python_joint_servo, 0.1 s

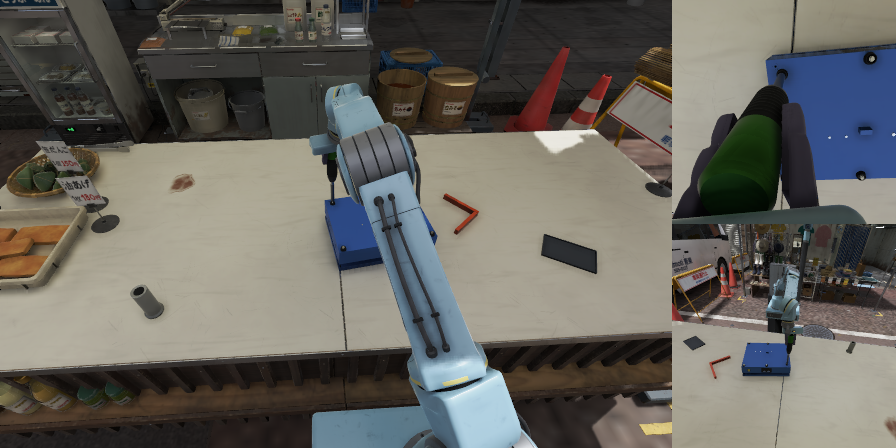R joints -19 55 -21 55 7 63 146, 780 134 259, 32 8 -94, 26 -97 1, 30. Torso joints 550. Base. Camera 21 180 778, 69 -4 -72, -6 -100 0
arm.servo_j([-0.326, 0.961, -0.360, 0.966, 0.119, 1.092, 2.551])
arm.gripper.move(0.030)
torso.move(0.550)
base.move(0.000, 0.000, 0.000)

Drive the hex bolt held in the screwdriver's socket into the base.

arm.servo_j([-0.324, 0.951, -0.356, 0.963, 0.108, 1.105, 2.552])
arm.gripper.move(0.000)
torso.move(0.540)
